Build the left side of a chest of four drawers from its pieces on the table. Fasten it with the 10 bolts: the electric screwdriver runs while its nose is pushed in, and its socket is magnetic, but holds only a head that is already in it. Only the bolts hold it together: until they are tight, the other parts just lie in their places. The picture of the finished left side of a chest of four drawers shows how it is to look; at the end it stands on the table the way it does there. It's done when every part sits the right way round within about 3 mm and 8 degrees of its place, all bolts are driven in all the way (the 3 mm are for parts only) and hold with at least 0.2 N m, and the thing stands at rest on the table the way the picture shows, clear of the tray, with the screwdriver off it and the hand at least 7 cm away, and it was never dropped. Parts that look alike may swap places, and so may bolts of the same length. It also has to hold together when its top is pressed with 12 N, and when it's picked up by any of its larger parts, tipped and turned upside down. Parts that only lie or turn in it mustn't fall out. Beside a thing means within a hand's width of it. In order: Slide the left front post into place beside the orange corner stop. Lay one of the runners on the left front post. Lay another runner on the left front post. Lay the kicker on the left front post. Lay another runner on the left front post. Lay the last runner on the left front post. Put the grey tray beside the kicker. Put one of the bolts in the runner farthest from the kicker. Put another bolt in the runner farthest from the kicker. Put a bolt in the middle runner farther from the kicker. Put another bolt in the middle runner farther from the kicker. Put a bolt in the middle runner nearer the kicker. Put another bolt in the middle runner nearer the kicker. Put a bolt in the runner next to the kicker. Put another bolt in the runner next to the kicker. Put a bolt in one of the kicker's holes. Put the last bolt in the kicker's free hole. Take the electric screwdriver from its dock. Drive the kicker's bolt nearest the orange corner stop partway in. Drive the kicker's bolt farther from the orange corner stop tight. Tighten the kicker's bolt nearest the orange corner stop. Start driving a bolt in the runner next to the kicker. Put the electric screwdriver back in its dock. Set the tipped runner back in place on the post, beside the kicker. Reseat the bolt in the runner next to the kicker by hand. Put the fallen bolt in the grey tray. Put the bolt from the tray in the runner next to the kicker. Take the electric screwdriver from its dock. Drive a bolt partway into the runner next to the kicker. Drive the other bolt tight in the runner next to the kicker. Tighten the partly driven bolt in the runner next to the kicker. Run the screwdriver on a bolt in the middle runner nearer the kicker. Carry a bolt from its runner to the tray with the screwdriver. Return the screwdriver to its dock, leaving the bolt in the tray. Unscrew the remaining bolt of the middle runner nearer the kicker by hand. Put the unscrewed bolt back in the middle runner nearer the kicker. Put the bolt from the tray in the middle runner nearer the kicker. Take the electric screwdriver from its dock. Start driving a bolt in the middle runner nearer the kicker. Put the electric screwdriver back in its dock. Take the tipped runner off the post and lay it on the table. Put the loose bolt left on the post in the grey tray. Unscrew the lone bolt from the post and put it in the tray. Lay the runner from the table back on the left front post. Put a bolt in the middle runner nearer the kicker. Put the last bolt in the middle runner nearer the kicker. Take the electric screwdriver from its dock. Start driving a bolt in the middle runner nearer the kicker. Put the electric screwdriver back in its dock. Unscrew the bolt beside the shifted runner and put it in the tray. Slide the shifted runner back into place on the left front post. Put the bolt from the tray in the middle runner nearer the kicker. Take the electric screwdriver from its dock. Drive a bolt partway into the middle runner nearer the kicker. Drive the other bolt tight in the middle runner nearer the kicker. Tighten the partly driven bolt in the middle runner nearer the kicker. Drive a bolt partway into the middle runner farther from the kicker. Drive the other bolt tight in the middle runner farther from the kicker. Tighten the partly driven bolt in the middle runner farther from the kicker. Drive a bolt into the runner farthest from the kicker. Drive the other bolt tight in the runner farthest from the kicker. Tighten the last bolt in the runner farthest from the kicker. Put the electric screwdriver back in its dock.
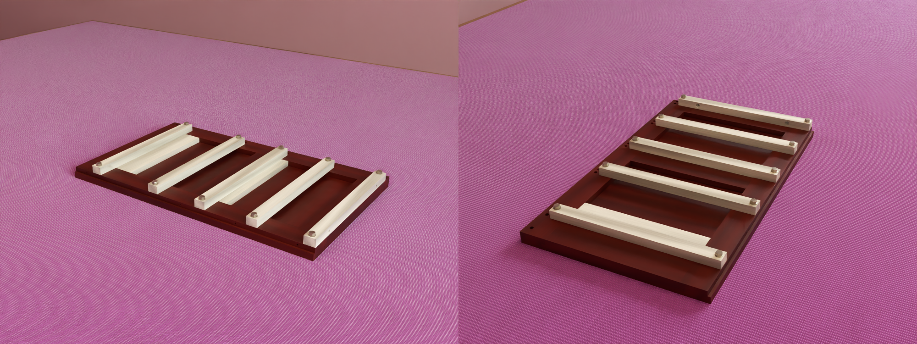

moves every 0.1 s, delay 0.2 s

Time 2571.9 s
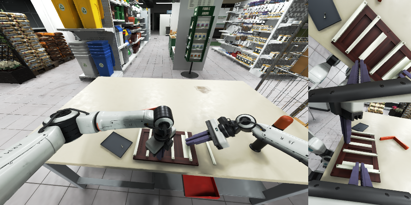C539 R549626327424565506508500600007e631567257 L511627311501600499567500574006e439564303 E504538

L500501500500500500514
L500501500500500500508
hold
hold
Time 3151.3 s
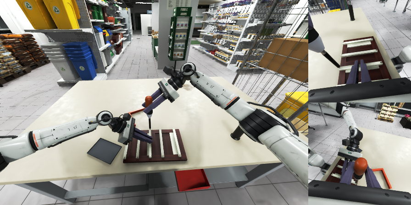C538 R488587347426564481476502597036e580562301 L497625330574568503506498400008e395567276 E496538

hold
hold
hold
hold
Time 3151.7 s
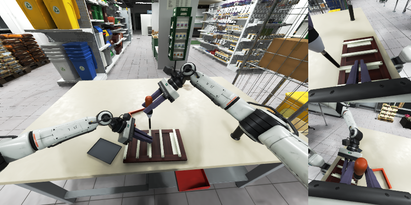C538 R488587347426564481476502597036e580562301 L497625330574568503506498400008e395567276 E496538

hold
hold
hold
hold
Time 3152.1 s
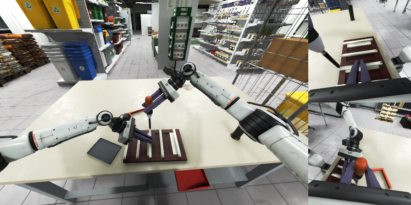C538 R488587347426564481476502597036e580562301 L497625330574568503506498400008e395567276 E496538

hold
hold
hold
hold
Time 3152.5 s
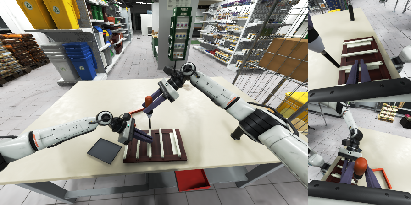C538 R488587347426564481476502597036e580562301 L497625330574568503506498400008e395567276 E496538

hold
hold
hold
hold
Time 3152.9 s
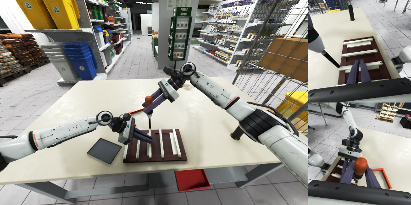C538 R488587347426564481476502597036e580562301 L497625330574568503506498400008e395567276 E496538

hold
hold
hold
hold
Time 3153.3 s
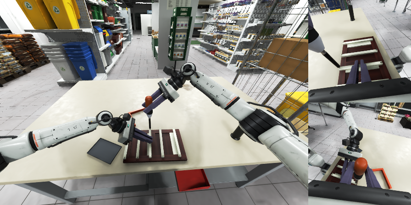C538 R488587347426564481476502597036e580562301 L497625330574568503506498400008e394567276 E496538

hold
hold
hold
hold
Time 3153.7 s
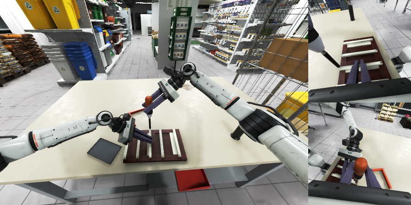C538 R488587347426564481476502597036e580562301 L497625330574568503506498400008e394567276 E496538

hold
hold
hold
hold
